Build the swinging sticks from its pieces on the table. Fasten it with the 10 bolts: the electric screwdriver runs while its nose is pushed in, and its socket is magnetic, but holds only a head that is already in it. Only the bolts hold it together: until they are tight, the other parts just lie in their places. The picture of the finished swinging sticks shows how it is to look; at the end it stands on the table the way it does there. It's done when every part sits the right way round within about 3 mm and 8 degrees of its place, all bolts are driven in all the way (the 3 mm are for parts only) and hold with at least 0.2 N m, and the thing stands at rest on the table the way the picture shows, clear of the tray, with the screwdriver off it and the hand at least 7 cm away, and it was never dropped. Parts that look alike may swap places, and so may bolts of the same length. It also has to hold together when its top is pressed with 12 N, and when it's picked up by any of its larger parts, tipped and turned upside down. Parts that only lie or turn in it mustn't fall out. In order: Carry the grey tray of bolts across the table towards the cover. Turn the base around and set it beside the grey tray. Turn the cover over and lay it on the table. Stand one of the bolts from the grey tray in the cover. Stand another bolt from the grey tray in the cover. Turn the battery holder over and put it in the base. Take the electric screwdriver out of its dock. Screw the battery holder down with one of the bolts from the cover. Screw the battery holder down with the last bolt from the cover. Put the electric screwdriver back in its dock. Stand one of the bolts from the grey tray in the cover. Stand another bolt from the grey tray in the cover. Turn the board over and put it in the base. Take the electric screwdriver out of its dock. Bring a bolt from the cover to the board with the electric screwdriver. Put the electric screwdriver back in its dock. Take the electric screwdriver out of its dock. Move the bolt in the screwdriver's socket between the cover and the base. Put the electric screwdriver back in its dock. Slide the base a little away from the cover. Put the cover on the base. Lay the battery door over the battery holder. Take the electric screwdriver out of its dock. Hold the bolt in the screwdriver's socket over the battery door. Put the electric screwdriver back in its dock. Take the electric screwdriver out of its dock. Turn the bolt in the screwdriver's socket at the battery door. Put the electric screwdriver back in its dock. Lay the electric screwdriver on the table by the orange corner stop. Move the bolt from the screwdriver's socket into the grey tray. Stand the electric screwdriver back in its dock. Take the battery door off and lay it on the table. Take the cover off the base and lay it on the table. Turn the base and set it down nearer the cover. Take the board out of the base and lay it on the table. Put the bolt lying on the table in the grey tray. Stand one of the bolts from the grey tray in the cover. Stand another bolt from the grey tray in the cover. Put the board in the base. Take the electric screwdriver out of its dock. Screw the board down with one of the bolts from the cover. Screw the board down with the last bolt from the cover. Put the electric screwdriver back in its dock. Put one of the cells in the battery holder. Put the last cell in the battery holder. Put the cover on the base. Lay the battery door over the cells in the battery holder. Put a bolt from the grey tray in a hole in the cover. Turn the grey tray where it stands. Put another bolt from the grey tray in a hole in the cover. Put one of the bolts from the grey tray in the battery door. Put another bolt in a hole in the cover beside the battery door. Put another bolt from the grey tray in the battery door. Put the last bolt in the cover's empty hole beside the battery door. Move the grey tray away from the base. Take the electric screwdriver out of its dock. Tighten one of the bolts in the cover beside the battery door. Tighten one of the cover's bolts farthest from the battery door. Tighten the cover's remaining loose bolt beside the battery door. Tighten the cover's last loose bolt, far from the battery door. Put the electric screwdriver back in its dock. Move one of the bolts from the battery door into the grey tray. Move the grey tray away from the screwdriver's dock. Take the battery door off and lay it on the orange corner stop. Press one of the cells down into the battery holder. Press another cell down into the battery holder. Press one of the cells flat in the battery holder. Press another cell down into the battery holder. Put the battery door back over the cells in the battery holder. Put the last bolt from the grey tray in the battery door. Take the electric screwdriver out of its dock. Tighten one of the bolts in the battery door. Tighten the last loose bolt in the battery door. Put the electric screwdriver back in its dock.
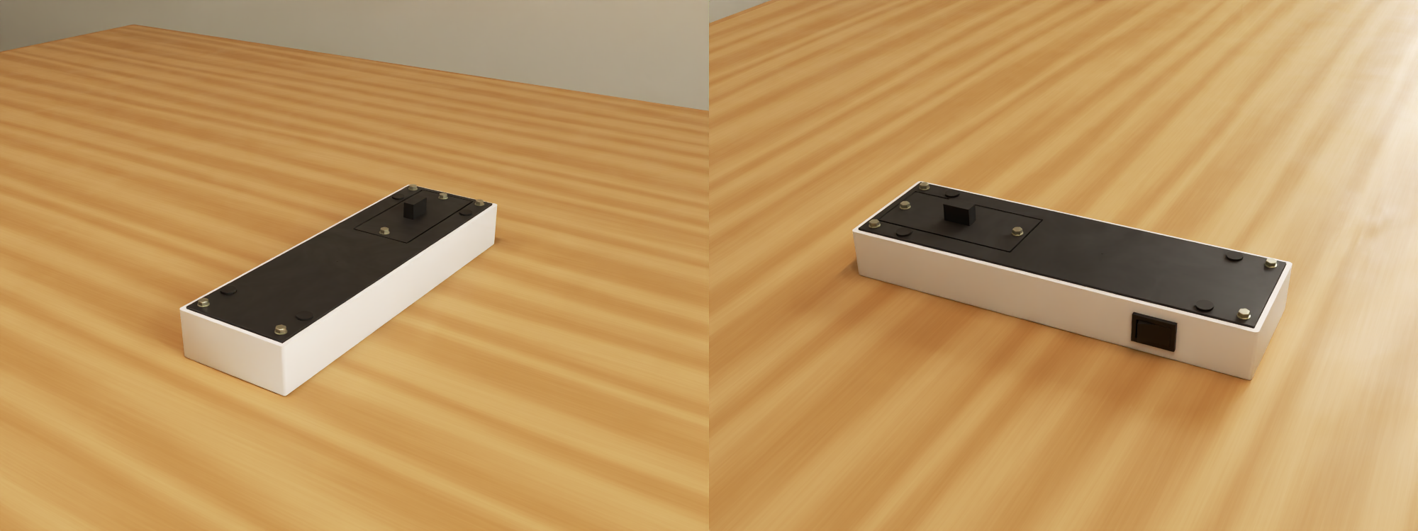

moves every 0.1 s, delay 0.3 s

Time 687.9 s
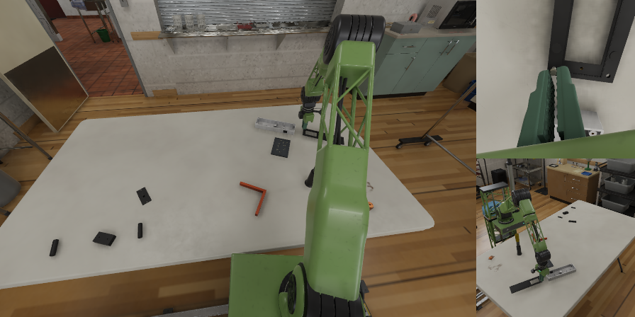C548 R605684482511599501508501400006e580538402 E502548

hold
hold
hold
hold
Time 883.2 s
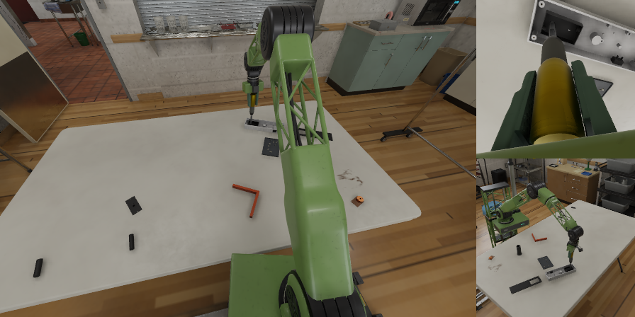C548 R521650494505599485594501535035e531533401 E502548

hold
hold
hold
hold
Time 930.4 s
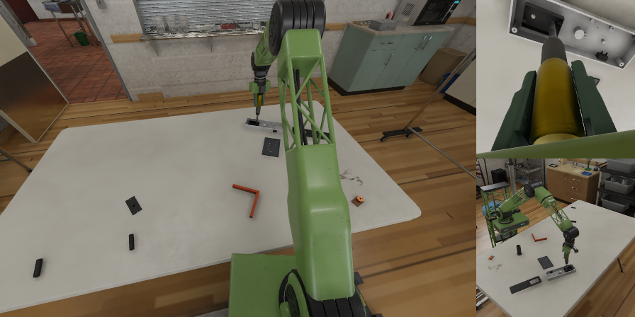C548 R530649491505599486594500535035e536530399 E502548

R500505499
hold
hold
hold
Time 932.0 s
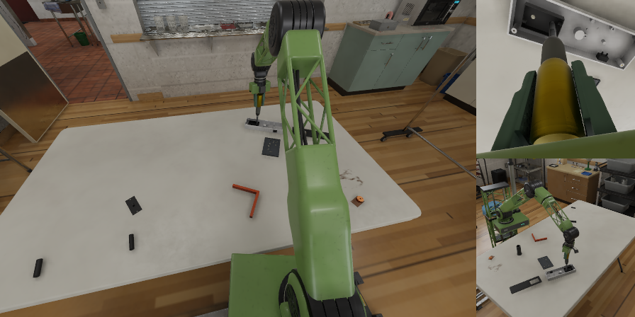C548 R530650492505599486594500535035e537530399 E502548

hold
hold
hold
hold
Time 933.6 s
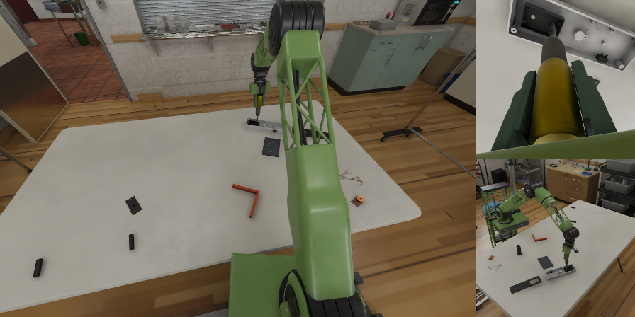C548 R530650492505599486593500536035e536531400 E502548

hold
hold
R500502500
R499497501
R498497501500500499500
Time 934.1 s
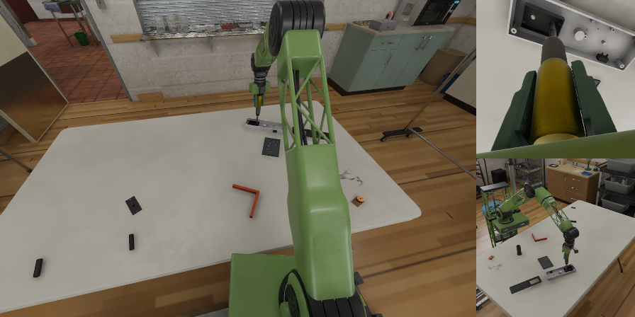C548 R530650492505599486594500535035e536530399 E502548

R497499500500500498500
R496499500499500497500
R495499501499501496500
R493500502499501495500
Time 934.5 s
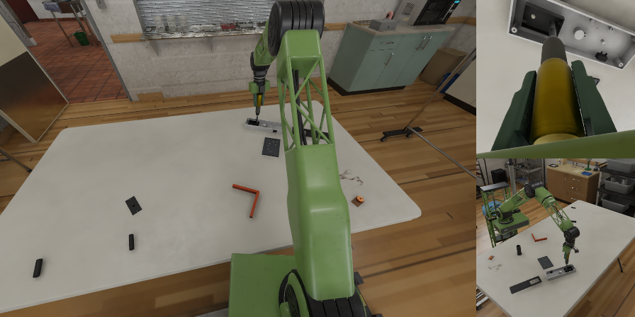C548 R530649492507599486594499535035e536530399 E502548

R491500502499500495500
R490500502499500495500
R490501502499500494500
R491501502498500493500
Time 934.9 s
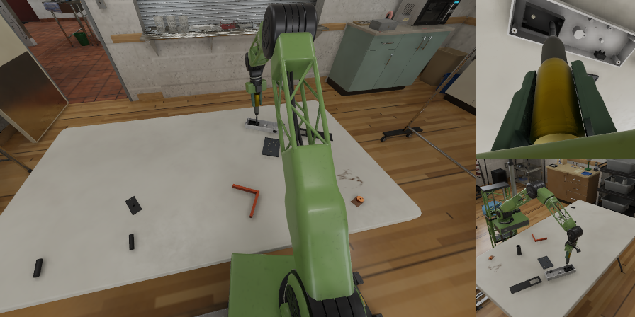C548 R527649492514598484594492534035e532532400 E502548

R491501503498500494500
R491501502499500495500
R490501502499500494500
R489501502499500494500
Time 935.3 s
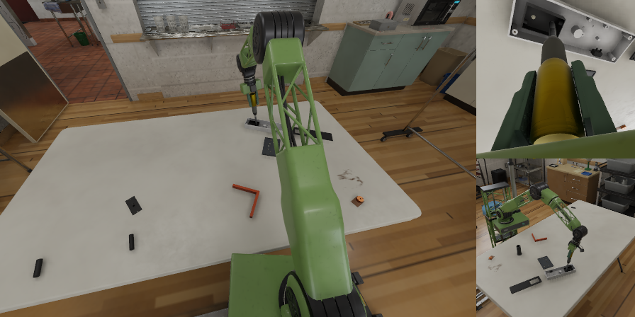C548 R523649493525595481592483535035e526536402 E502548

R490503502499500494500
R492502502498500494500
R491503503498500493500
R491503503499500493500
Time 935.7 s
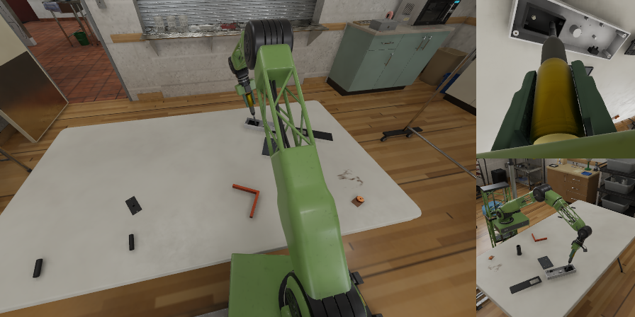C548 R519650493535591479590474535035e520541404 E502548

R490503502499499493500
R491504502499500493500
R492505502499500492500
R493503502498500494500
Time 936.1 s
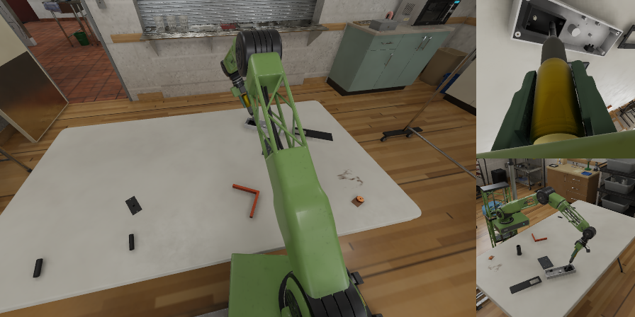C548 R516651494545586476587465536035e514548407 E502548

R494499502499500496500
R498493501500500500500
R503486498501500505500
R510479496503500511500
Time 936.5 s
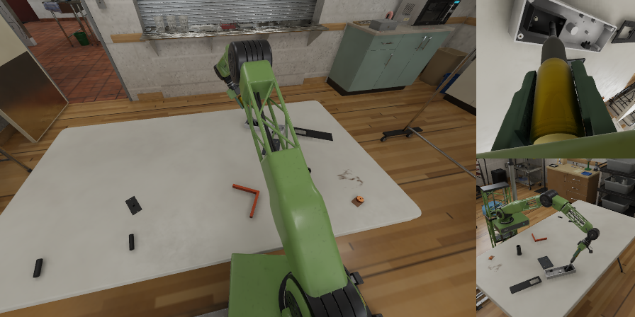C548 R512653495554580473582457537035e508555409 E502548

R516473495505501516500
R521473486506505514500
R523478472508512509500
R524483462509517505500
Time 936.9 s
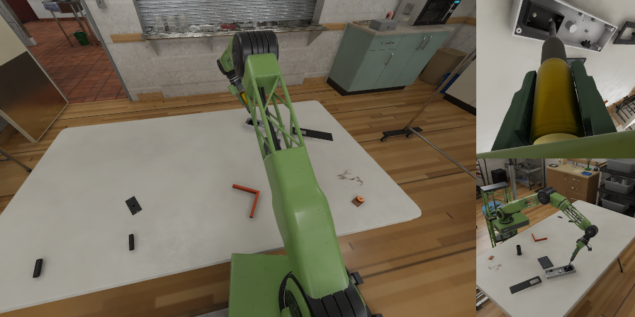C548 R515646494544586476587466536035e511548406 E502548

R526485456509520503500
R524488454508521502500
R521488453507521502500
R521488453507521502500
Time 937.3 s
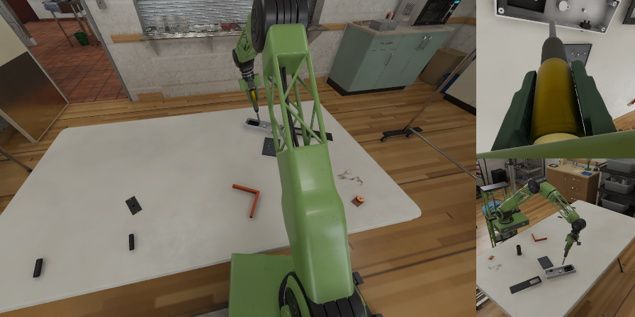C548 R525638481528594481596474514035e524526394 E502548

R523489453507521502500
R524490454506522503500
R525491456505522503500
R526492456505521503500
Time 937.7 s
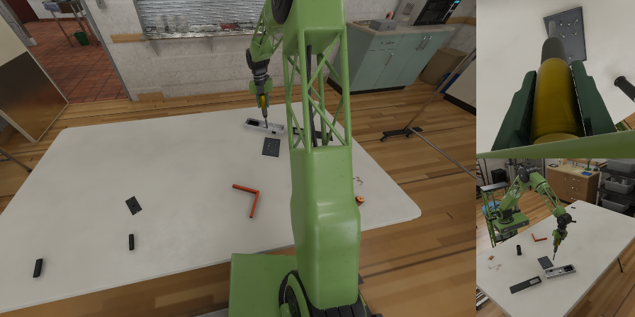C548 R535633460520597485595477479035e533507378 E502548

R525490455505521503500
R524490456504522504500
R522492457503522504500
R522491457503522503500
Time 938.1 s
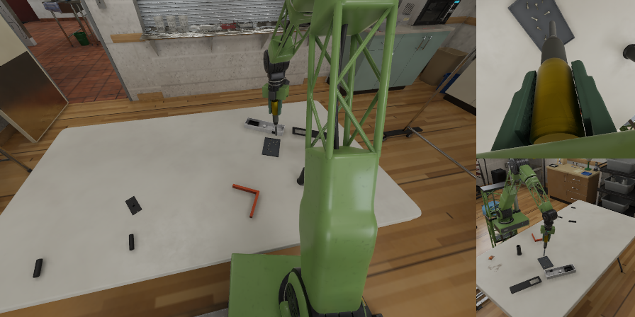C548 R546630440510599488583485447035e543493361 E502548

R522489455503522504500
R522489454502522504500
R523491455501521504500
R523491456501521505500
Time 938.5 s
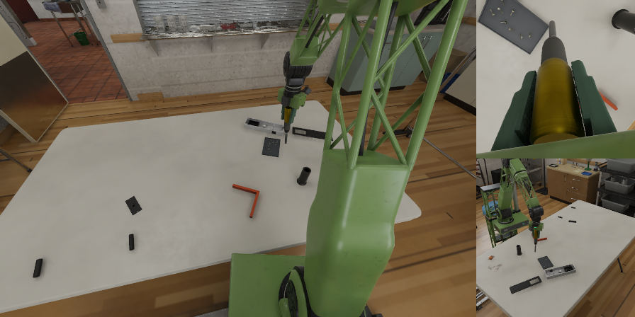C548 R557626421501600492561493421035e551482345 E502548

R525490455501522505500
R524489456501521504500
R522490459500519504500
R518492468499516504500
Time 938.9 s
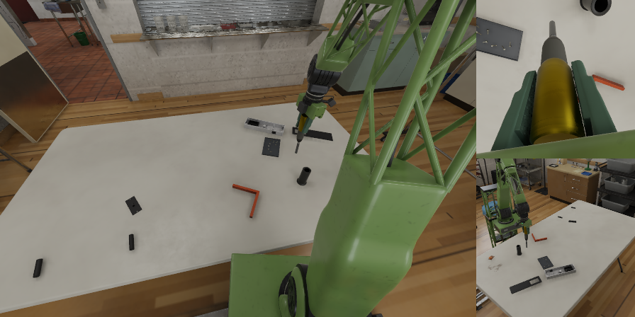C548 R567623401491600497531500405035e558474328 E502548

R513494478499511503500
R508496487499506501500
R504498494500503500500
R501500498
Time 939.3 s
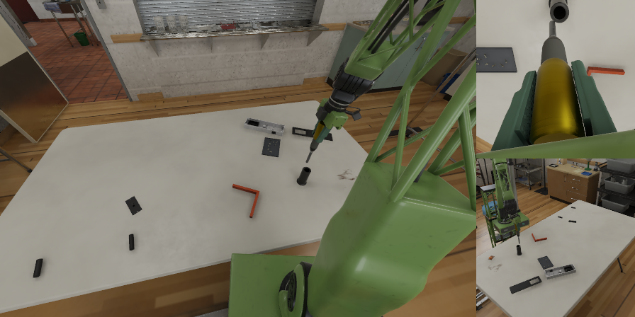C548 R576619385484599500504501400035e563469312 E502548

R500499499
hold
hold
hold
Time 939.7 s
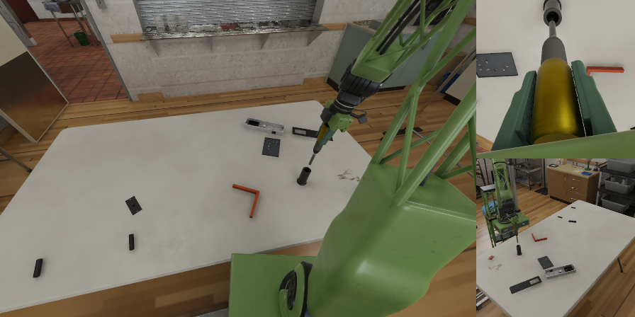C548 R578619382484599501500501400035e564468309 E502548

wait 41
R500501500
R500510499
R499520498
R500527499
R500531500
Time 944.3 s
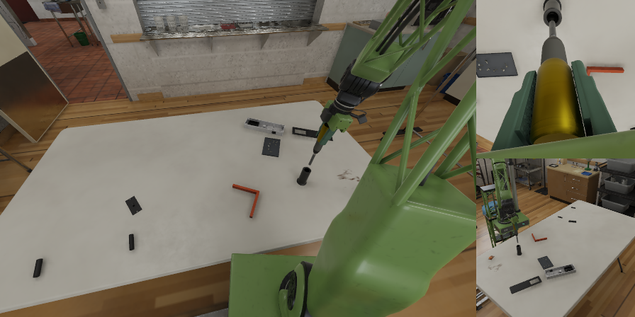C548 R578619382484599501500501400035e564468309 E502548

R500533501
R500532502
R500530500
R499528499
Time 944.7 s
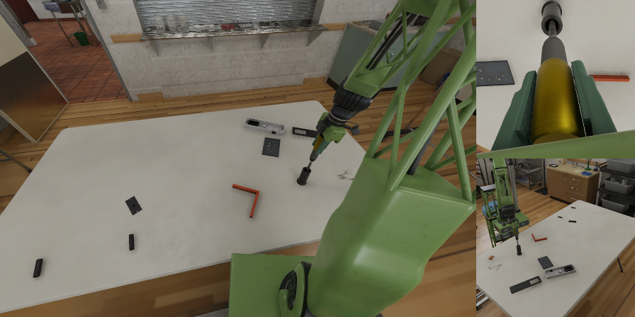C548 R577633382484599501500501400035e567472319 E502548

R499522499
R500514500
R500507499
R500503499
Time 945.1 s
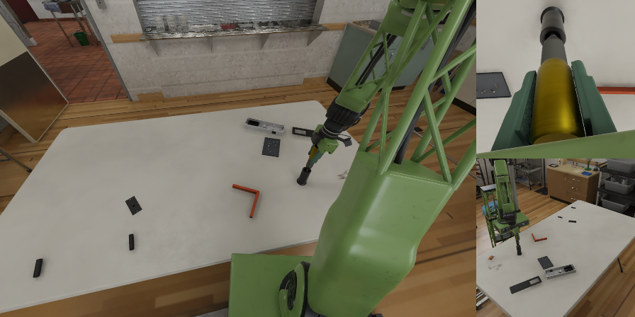C548 R577646382484599501500501400035e571478332 E502548

hold
hold
hold
hold
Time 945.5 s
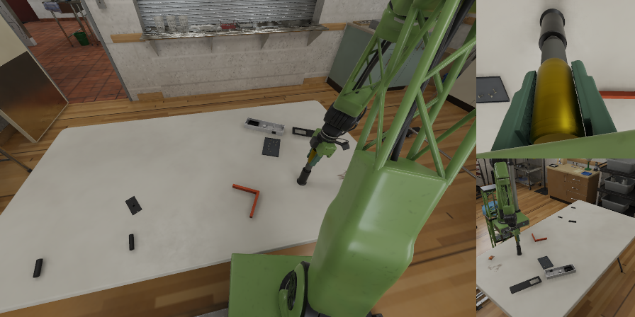C548 R577650382484599501500501400035e572480337 E502548

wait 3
R501502500
R501504499
R501505499499500499500
R502505499
R501498499499500499500
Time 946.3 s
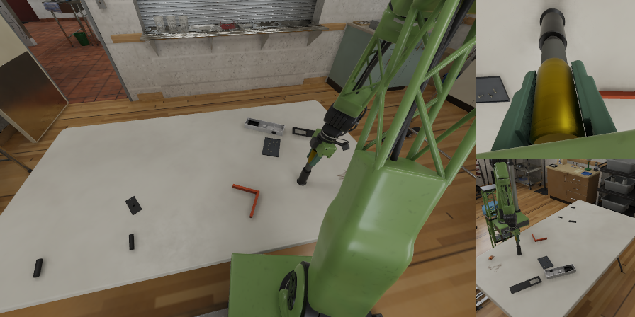C548 R577650382483599501500501400035e573480337 E502548

hold
hold
hold
hold
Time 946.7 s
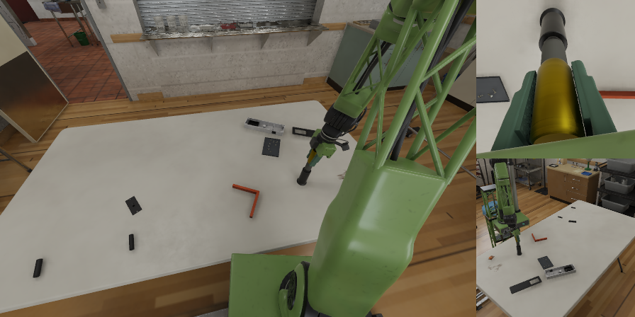C548 R577650382483599501500501400035e573480338 E502548

hold
hold
hold
hold
hold
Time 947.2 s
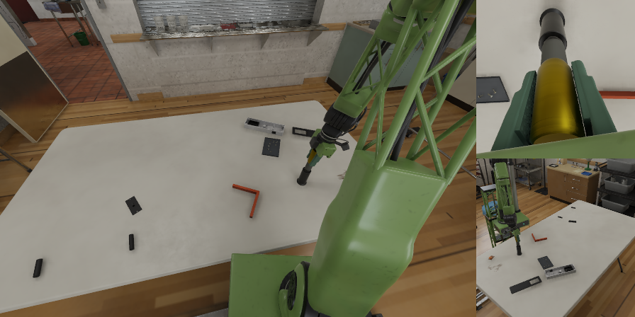C548 R577650382483599501500501400035e573480337 E502548

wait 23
R501501499499500499521
hold
hold
hold
R500495500
R500484499
R500470498
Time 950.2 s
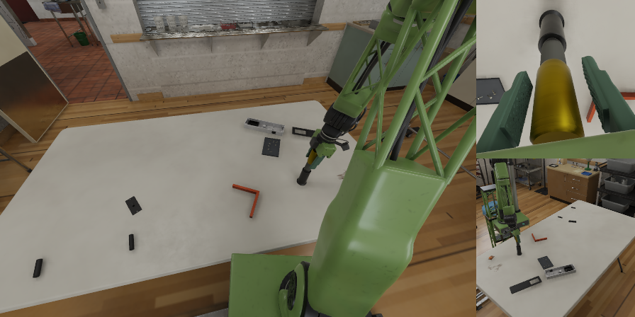C548 R578650382484599500500500400056e573480338 E502548

R500459499
R498455503501500502500
R495458511502502505500
R491466522503504509500
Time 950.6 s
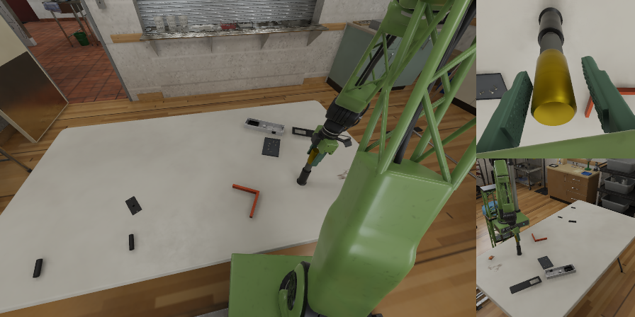C548 R577643381484599500500500400056e570477330 E502548

R485480536505506514500
R482496544506508518489
R483514546506508519500
R484526544506507518490
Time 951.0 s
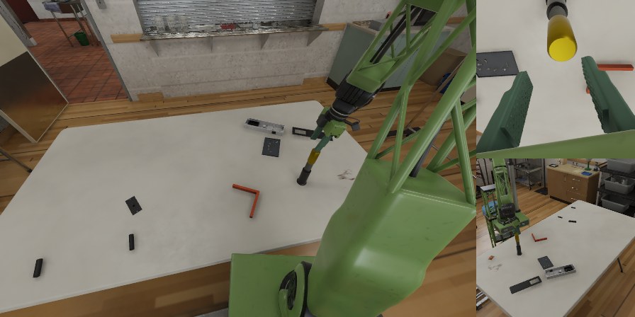C548 R575625386477597504497503400056e567471316 E502548

R484531543505507518500
R483532542504506518496
R484533541504506517500
R485534540504506516494
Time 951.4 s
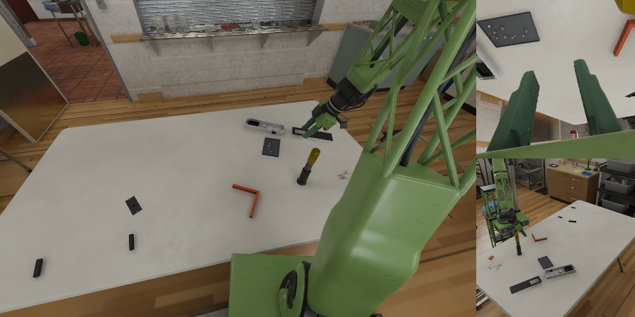C548 R567628406454587515484509402040e574478332 E502548

R486534537504506516500
R486536535503505516500
R487538531503504515500
R489540528503504513493
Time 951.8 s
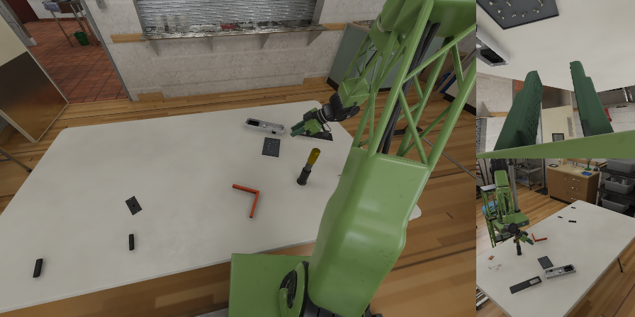C548 R560642424435572524473508404031e582493356 E502548

R490541525502504512500
R491542523501503511500
R493542520501502509500
R495537516501502507500
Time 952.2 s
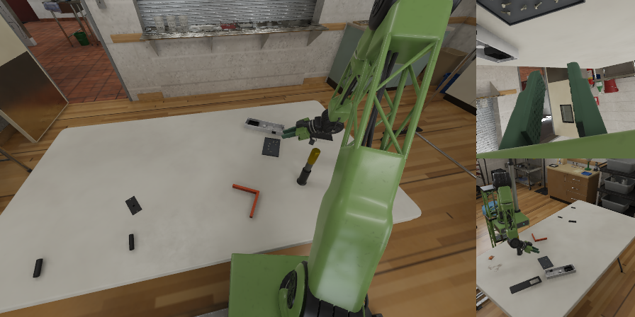C548 R555658438423556531466506406023e589513378 E502548

R496526511501502506500
R498515507
R499508503500501502500
R499503501
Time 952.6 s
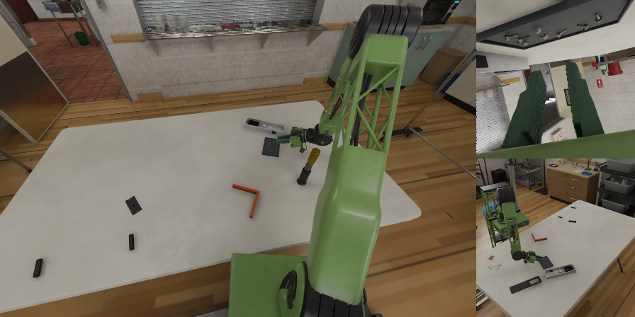C548 R551675447417544534463502407024e594534395 E502548

R500501501500500500500
R500500500
hold
hold
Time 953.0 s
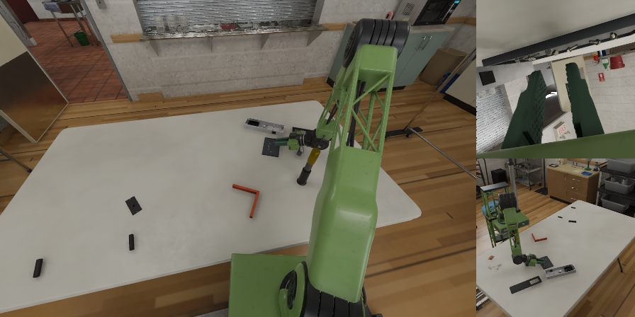C548 R551679449416540535461500408024e595540399 E502548

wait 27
R500500500500500500493
R499503500500499500500
R498506500501498500488
R498507500501497500500
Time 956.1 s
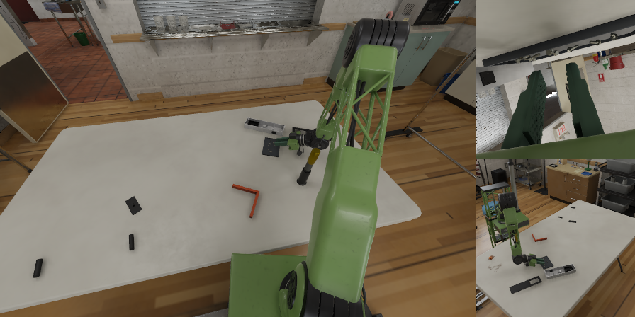C548 R551679449416541535462501408024e595540399 E502548

R498507500500497500500
R499506500
R499506500
R500505500
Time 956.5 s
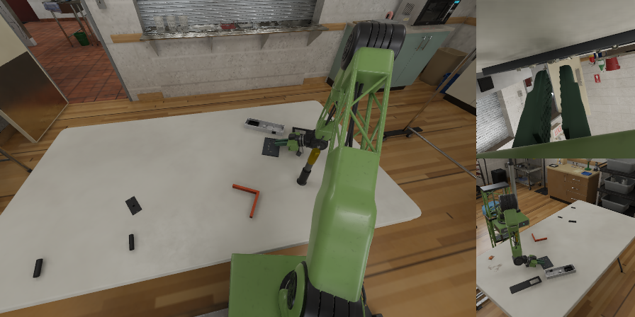C548 R550682449415540533465502406011e595542401 E502548

R500506500
hold
R500503500500500500489
hold
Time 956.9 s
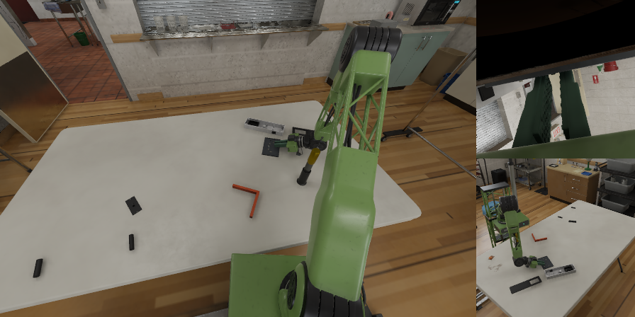C548 R550684449414540532466501406011e595545402 E502548

hold
hold
hold
hold
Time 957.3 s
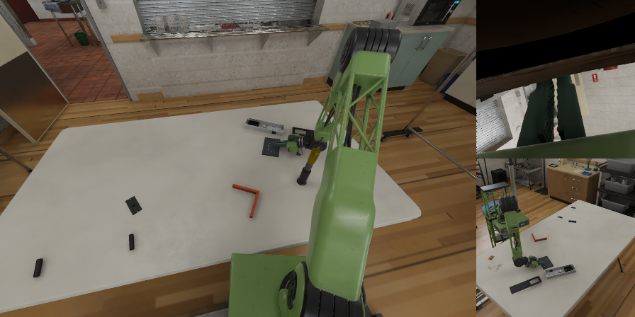C548 R550684449414539532466501406006e595545403 E502548

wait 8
R501498501
R502488502499500498500
R506482506498500494500
R514487514495500486500
R522496522492500479500
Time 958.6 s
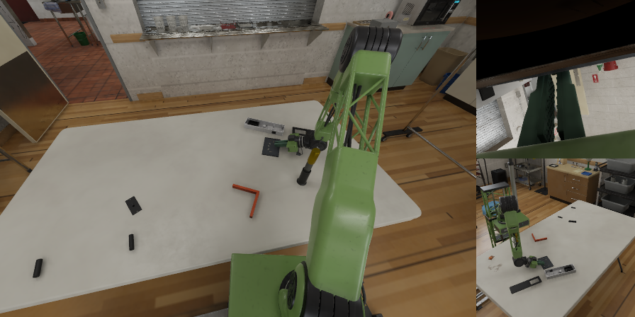C548 R550683449414540532466501406006e595545402 E502548

R526500526491500476500
R527502528491500475500
R526502527491500476500
R524501525492500478500
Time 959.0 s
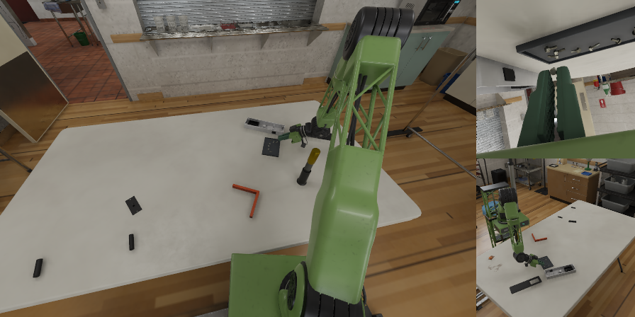C548 R557679456426561527466500406006e591533396 E502548

R522500522493500480500
R520499520493500481500
R519499519493500481500
R519499519494500482500
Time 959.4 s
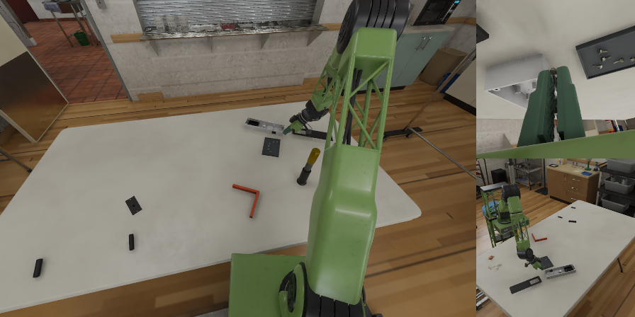C548 R568679467450585517466499406006e583528394 E502548

R520498518494500482500
R521498518493500482500
R522498518493500481500
R522499518493500481500
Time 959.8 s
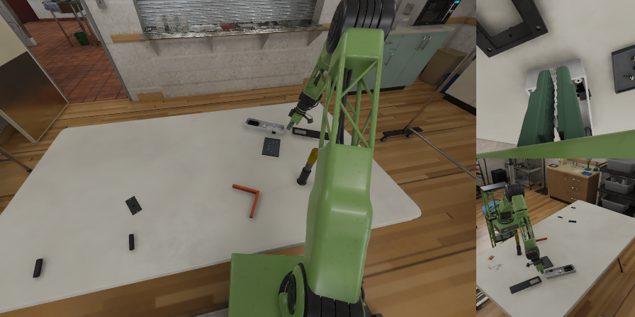C548 R577678476475596508466499406006e577529396 E502548

R518498515494500484500
R512499511496500489500
R508499506498500493500
hold
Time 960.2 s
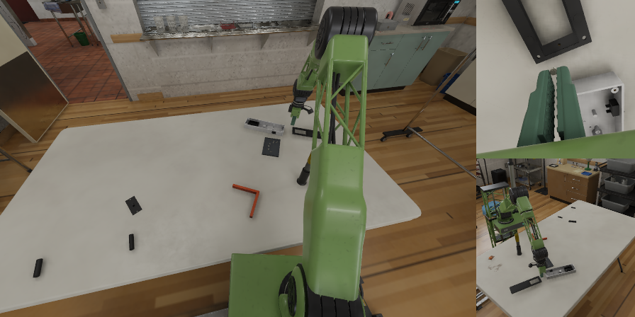C548 R586677484501600498466498406006e571534400 E502548

R501500501
hold
hold
hold
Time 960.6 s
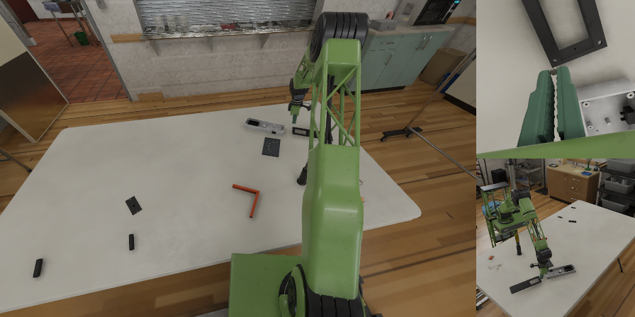C548 R589677486509599495466499406006e569537403 E502548

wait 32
R500503500
R499508500
R499511500499500500500
R499511500
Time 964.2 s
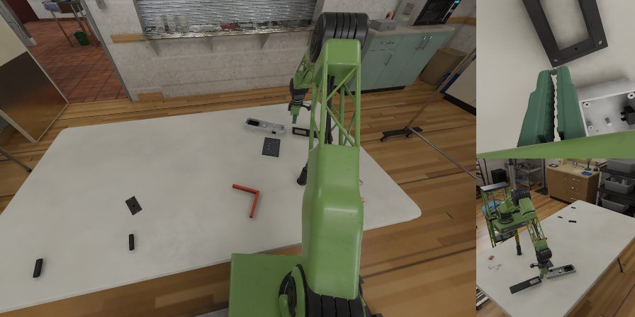C548 R589677486509599495466499406006e569537403 E502548

R500511500
R500509500
R500506500
hold
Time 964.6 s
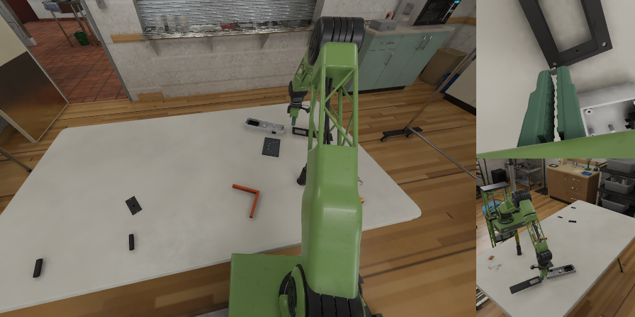C548 R588681486509599494466498406006e569540405 E502548

hold
R500500500
hold
hold
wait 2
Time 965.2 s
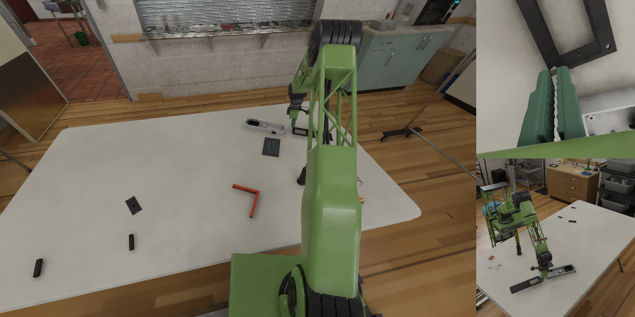C548 R588684486509599494466498406006e569541406 E502548

hold
hold
hold
hold
R499501499
hold
R499500499
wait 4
